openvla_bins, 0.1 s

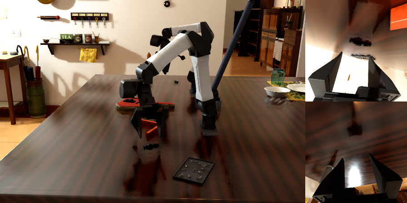R 90 -193 1974, -19 93 32, -21 28 -94, 72. L -10 126 1165, 22 86 -47, 93 -5 35, 75. Camera 1262, 1 -96 -28

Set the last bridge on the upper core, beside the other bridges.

128 128 128 128 128 128 245 129 128 128 128 128 127 255
